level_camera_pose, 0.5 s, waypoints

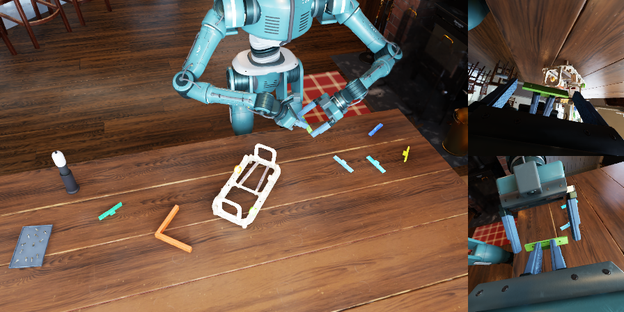R 280 910 1048, 76 61 22, 27 0 -96, 17. L 300 916 1053, -76 61 -22, 28 0 -96, 110. Base. Camera 1074, 2 72 69, 100 -2 0
R570728512576561522527500404017 L575729513424561478528500404110 B500500500

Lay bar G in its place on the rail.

R568728510572565524532500405000 L577727514
